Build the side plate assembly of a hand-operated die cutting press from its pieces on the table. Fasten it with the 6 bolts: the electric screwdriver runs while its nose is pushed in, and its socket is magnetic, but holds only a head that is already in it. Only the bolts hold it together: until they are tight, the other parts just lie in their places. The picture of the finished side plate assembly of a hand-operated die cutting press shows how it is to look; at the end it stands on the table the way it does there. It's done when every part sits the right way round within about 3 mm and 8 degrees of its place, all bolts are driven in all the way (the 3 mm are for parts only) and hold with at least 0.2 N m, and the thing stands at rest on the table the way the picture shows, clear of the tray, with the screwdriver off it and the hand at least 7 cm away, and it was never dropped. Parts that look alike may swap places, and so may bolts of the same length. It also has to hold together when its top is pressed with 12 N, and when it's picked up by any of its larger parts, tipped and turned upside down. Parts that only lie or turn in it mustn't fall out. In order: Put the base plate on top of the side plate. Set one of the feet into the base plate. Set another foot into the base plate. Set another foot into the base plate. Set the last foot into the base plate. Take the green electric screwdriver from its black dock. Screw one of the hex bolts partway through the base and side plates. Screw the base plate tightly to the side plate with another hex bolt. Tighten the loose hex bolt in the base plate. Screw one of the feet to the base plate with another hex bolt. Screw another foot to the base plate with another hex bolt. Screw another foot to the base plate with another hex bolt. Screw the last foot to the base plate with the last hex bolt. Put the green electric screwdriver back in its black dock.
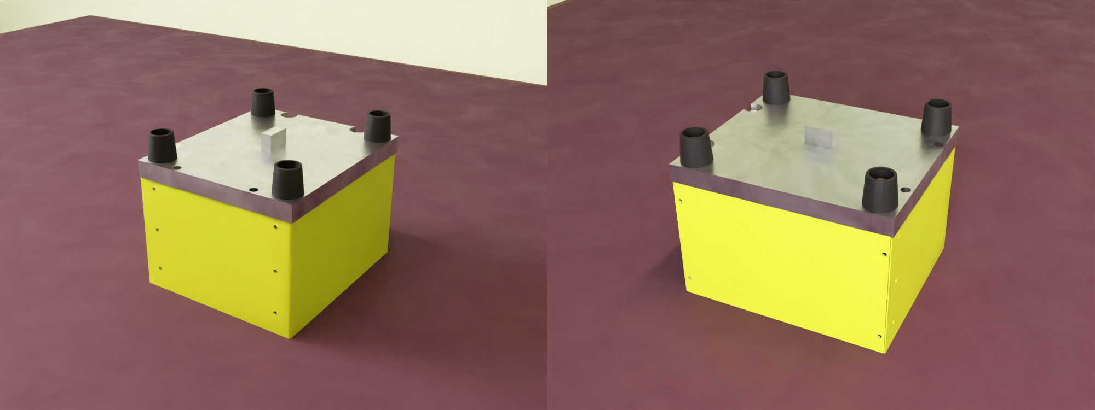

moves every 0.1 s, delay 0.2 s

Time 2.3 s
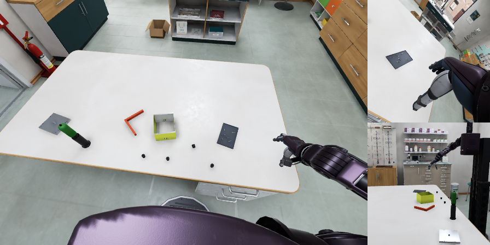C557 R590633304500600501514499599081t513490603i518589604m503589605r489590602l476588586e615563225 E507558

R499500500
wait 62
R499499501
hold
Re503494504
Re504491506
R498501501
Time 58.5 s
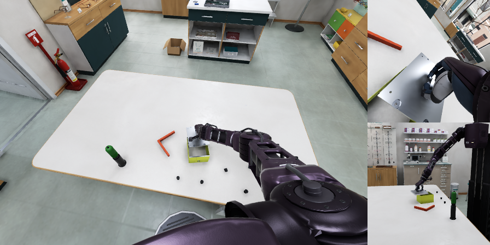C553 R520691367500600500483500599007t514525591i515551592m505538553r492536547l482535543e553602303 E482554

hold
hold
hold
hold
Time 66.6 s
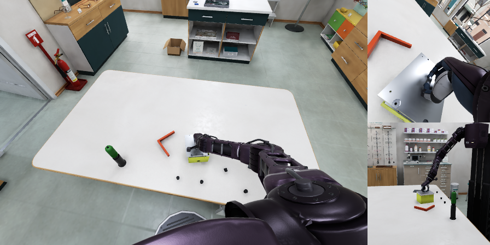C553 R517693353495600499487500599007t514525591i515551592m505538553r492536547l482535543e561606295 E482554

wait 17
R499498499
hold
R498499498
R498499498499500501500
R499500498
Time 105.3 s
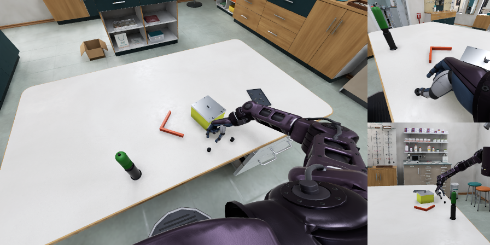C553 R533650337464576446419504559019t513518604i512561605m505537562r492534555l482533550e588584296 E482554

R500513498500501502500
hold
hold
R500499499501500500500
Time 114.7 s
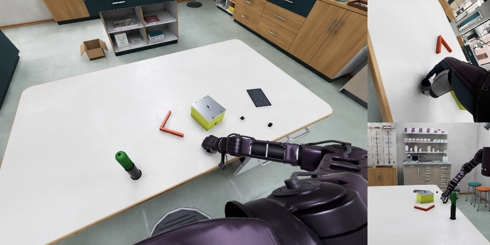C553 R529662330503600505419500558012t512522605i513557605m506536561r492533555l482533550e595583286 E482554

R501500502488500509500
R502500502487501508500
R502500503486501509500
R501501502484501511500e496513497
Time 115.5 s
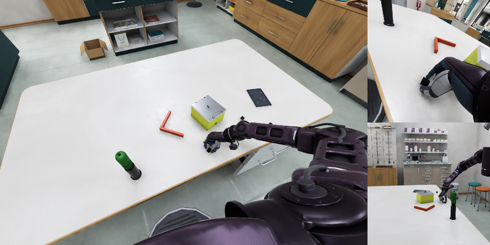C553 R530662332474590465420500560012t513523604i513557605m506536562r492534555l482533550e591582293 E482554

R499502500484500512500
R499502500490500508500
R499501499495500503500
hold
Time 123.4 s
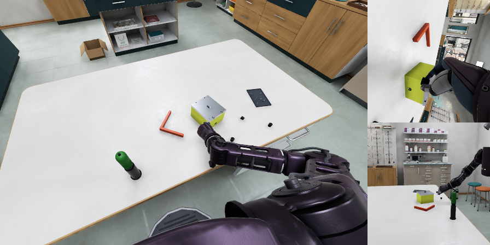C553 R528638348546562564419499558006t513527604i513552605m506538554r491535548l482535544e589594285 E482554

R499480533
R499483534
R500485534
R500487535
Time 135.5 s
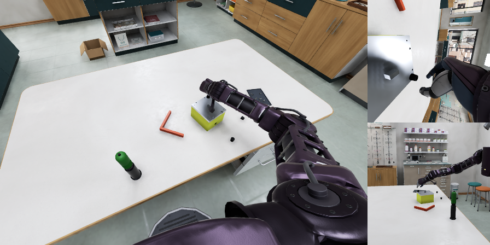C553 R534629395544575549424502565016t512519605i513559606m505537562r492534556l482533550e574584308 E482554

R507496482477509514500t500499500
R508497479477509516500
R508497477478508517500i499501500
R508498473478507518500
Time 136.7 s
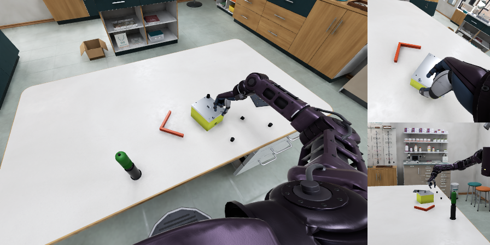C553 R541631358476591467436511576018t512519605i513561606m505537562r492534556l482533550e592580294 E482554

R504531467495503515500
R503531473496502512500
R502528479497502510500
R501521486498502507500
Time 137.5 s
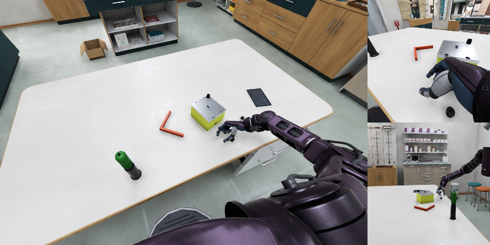C553 R544649339447574459439500579018t512519605i513561606m505537562r492534556l482533550e594588282 E482554

hold
hold
B500499500
B501491500
B502478501
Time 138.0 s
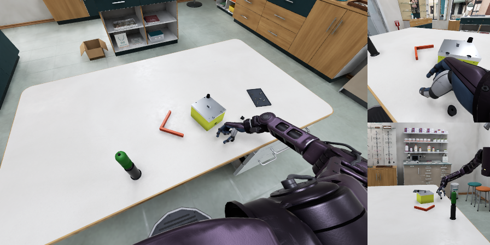C553 R543649339447574459439500579018t512519605i513561606m505537562r492534556l482533550e594588282 E482554

B503466502
B504459502
B504459502
B503465502
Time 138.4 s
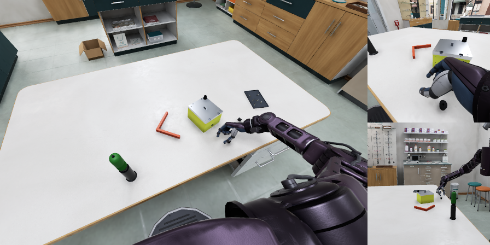C553 R544649339447575459439500579018t512519605i513561606m505537562r492534556l482533550e597588283 E482554

B502475501
hold
hold
hold
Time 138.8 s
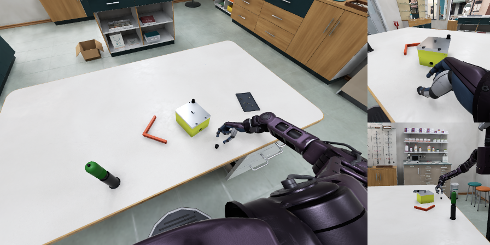C553 R543650339447574459439500579018t512519605i513561606m505537562r492534556l482533550e593588281 E482554

hold
hold
hold
hold
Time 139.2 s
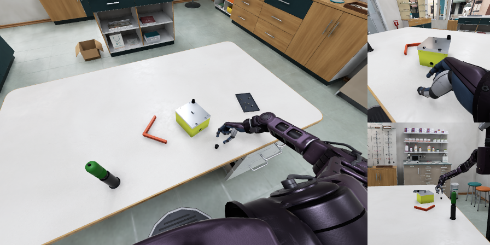C553 R544649339447575459439500579018t512519605i513561606m505537562r492534556l482533550e595588282 E482554

hold
hold
hold
hold
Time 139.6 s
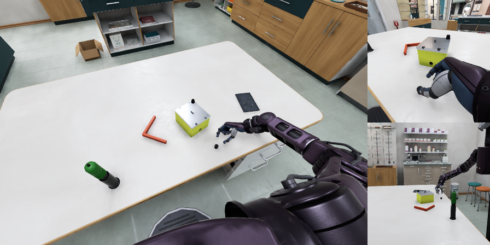C553 R543649339447574459439500579018t512519605i513561606m505537562r492534556l482533550e594588282 E482554

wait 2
R499501500
R500504500
R501506500
R501507501
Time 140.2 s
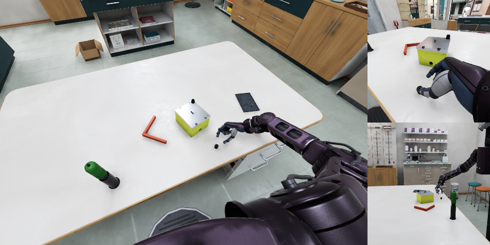C553 R544650339447574459439500579018t512519605i513561606m505537562r492534556l482533550e594589282 E482554

R501506501
R500505500500499500500
R500503499
hold
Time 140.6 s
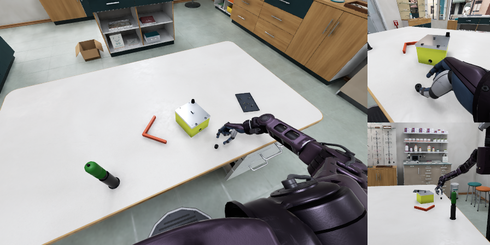C553 R544653339447574459438500579018t512519605i513561606m505537562r492534556l482533550e592591282 E482554

R500500500
hold
hold
hold
R499500499
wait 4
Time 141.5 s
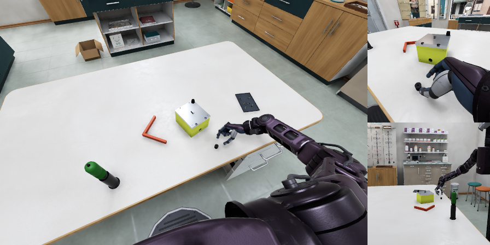C553 R544653339447574459438500579018t512519605i513561606m505537562r492534556l482533550e592591283 E482554

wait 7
R499501499
R498503498
R496506497
R494508495
R492510494
R491511493500501500500
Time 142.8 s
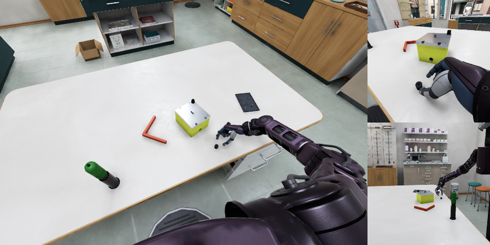C553 R543655338447574459438500579018t512519605i513561606m505537562r492534556l482533550e591592282 E482554

R492511494
R493509495
R494507496
R496506497
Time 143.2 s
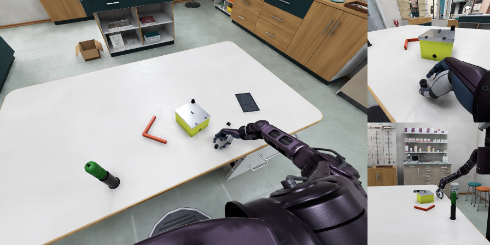C553 R540660336447574459439500579018t512519605i513561606m505537562r492534556l482533550e590595281 E482554

R498504498
R499502499
R499501500
hold
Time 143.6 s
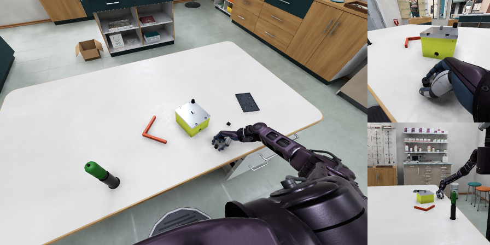C553 R540662335447574459439500579018t512519605i513561606m505537562r492534556l482533550e589596281 E482554

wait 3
Rt500505500i500494500
Rt500506500
Rt500506500i500493500
Rt499505500i500493500
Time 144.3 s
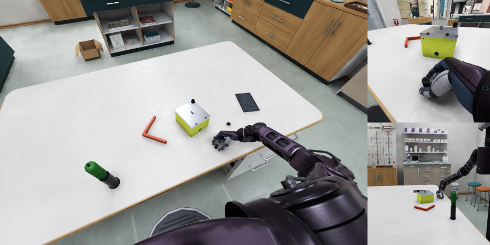C553 R539662335447574459439500579013t513521605i513557606m505537562r492534556l482533550e589596281 E482554

Rt499505500i500493500
Rt499505500i500493500
Rt500505498i501495498
Rt500509497i501491496m500500498r500500498l500500498
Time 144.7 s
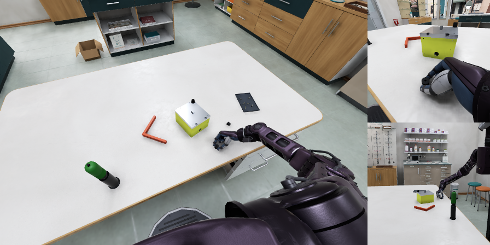C553 R539662335447574459439500579007t513524605i513551607m505537562r492534556l482533550e589596281 E482554

Rm500500497
Rt500510497i501491497r500500497
Rm500500497l501500498
Rt500510498r500500498
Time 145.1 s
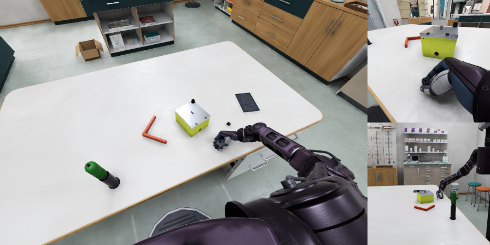C553 R539662335447574459439500579006t513525605i513550605m505537559r492534553l482533548e589596281 E482554

Rm500500497r500500498l500500498
Rr500500498l500500498
Rm500500498r500500498
Rm500500498r500501498l500501498
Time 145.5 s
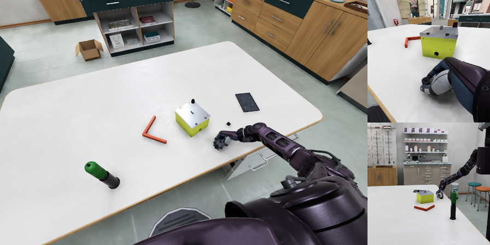C553 R539662335447574459439500579006t513525605i513550606m505537556r492534551l482533546e589596281 E482554

hold
R499499499502500498500
R499498499505500495500r500501499
R498497498508500490500l500501500
R498496498511500486500
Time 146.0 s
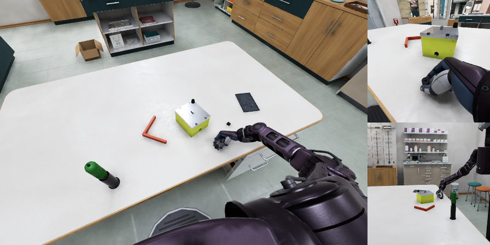C553 R539662335449577461439499579006t513525605i513550606m505537555r492535549l482534544e590595280 E482554

R497496497515499481500t501509497
R496495497517499478500
R496495497517500479500
R495496497515500483500
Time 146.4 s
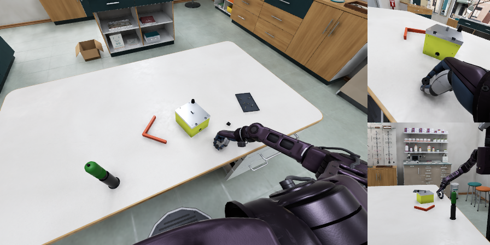C553 R540661335471593477438500578006t513525605i513550606m505537555r492535548l482535544e597586280 E482554

R494498497514499484500e501506490
R495499497516499481500
R497500497519500477500
R497500499521501475500
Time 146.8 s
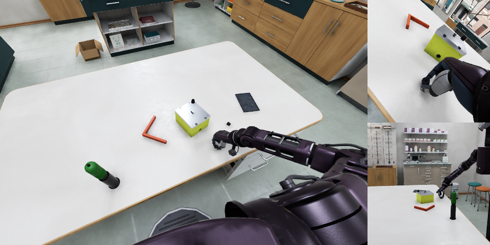C553 R538660334495600497437499577006t513526604i513550606m505537555r492535548l482535544e598586277 E482554

R497501499521501475500
R497502499520501475500
R497504498520501475500
R497505498517500477500
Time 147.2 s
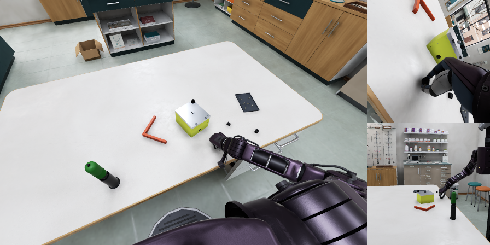C553 R539660335527593524437498578006t513526604i513550606m505537555r492535548l482535544e592599268 E482554

R497505498514500481500
R498504498510500486500
R498502498507500491500
hold
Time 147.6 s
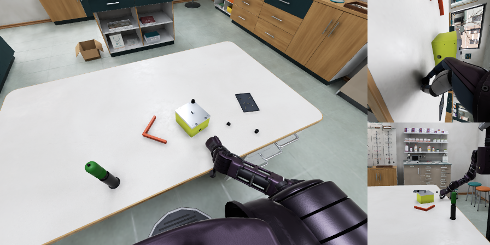C553 R539661335550576541437499578006t513526604i513550606m505537555r492535548l482535544e584608263 E482554

R499501500501500498500
hold
hold
hold
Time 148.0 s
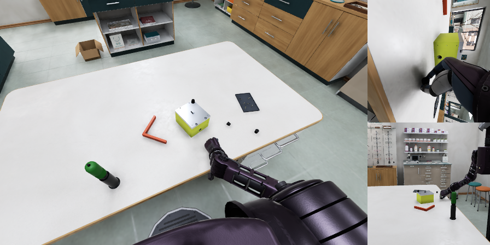C553 R538661334553573543437499578006t513526604i513550606m505537555r492535548l482535544e583609262 E482554

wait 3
Rt502509498
Rt501508498i501492498
Rt500503499i500497499
Rt499499500i500501500
Rt500498500i500502500
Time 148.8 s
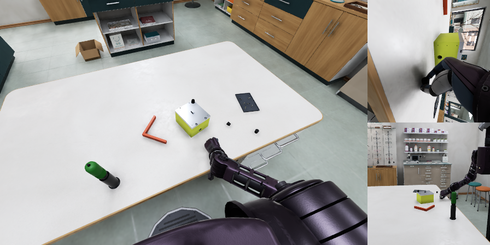C553 R538661334553573543437499578006t513526604i513550606m505537555r492535548l482535544e583609262 E482554

Rt500499500
hold
Rt500497500i500503500
R499499500499500501500
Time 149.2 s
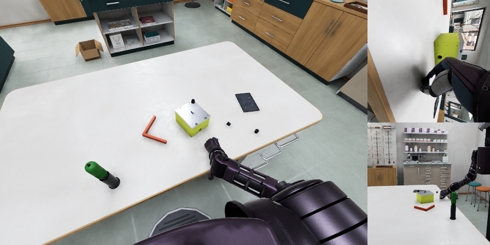C553 R538661334553573543437499578009t513523605i513552606m505537555r492535548l482535544e583609262 E482554

R499499500497500504500t500499500i500504500m500500502r500500502l500500501
R500499500493500509500m500501503r500500503l500498502
R502499501489500513500m500501504r500500503l500499502
R502499502484500519500r500500503l501498503
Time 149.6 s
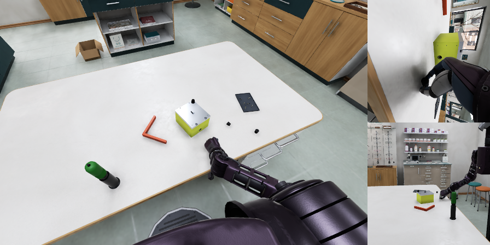C553 R538661334550576541437499578013t513521605i513556606m505537556r492535549l482535545e585608263 E482554

R503499503480500525500m500498504
R503499503477500528500m500499504l500499502
R504499503476500529500i500499499r500500501
R503500503479500525500m500500501l500500501
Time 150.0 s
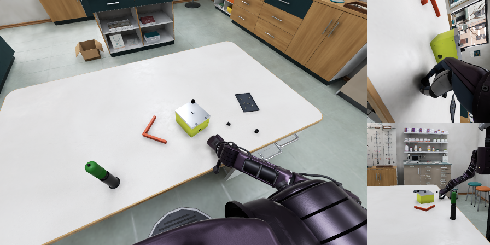C553 R539662335525594521437499578013t513522605i513557606m505537560r492535553l483532548e593597270 E482554

R503500502483500521500e511469525
R502500502486500518500r500499501l500500501
R503500502487501516500
R503500502487501515500
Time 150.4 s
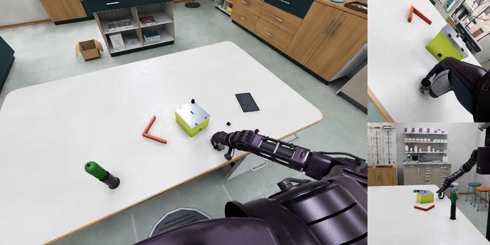C553 R539662335493600495437499578012t513522605i513556605m505537562r492535554l482532549e598585279 E482554

R502500502487501515500r500499501e495506501
R501501502488501516500
R501502500487500517500t499500500
R501502501485500519500
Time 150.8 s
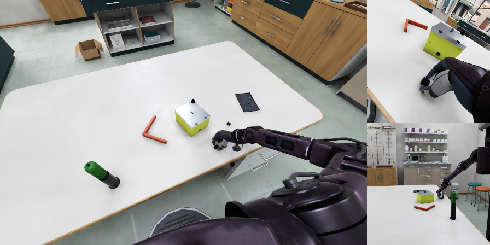C553 R540662335472593478438500579012t513522604i513556605m505536562r492534555l482532549e597585281 E482554

R500502500486500518500t499499500
R499501500490500514500
R499501499494499509500
hold
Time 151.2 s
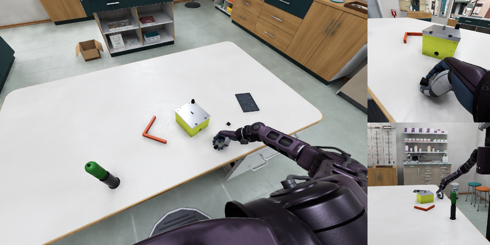C553 R540662335451579462439500579011t513523604i513556605m505536562r492533555l482532549e591594281 E482554

R499500499499500501500
hold
hold
hold
R499500500t500504500i500497500
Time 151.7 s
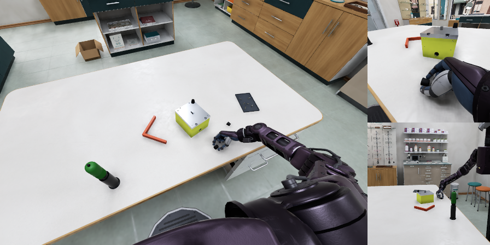C553 R540662335447574459438499579012t512522604i513556605m505536562r492533555l482532549e589595282 E482554

hold
Rt500505500
Rt500504500i500497500
Rt500505500
Rt500502499i500499500
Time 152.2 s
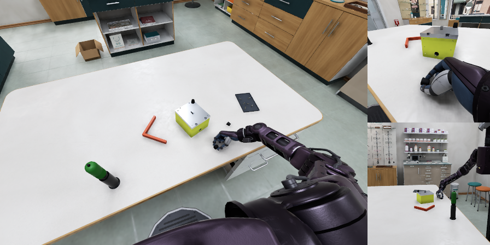C553 R540662335447574459438499579007t513526605i513554605m505536562r492533555l482532549e589595282 E482554

Rt500506498i501495499m500500499r500500499
Rt500507498i501494498m500500497r500500497l501501498
Rt500508498i501492498
R499500499m500500497r500500497l501500498
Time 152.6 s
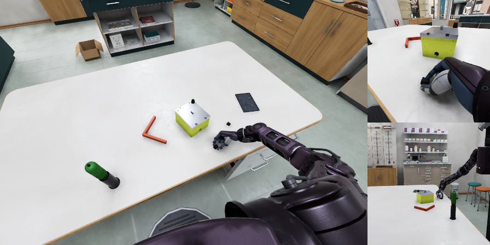C553 R540662335447574459438499579005t513527604i513553605m505536561r492534554l482533549e589595282 E482554

Ri501493498m500500497l500500498
Rr500500498l500500498
Rm500500497r500500498l500500498
Rl500501498
Rm500501498r500501499
Rr500501499
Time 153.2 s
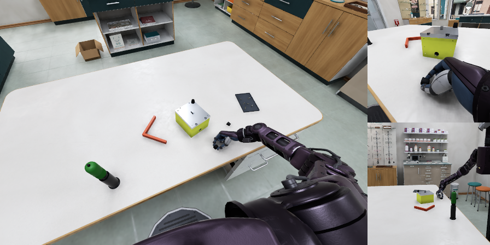C553 R540662335447574459438499579005t513527604i513553605m505537555r492534550l482534544e589595282 E482554

Rl500501499
Rr499501499
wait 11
Rt501507498
hold
hold
hold
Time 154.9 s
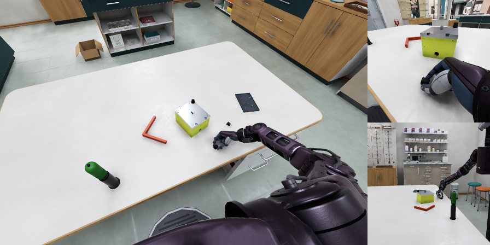C553 R540662335447574459438499579005t513527604i513553605m505538554r491535548l482535544e589595282 E482554

hold
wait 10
R499499500502500497500
R499499499504500494500
R498498499508500489500t500507498
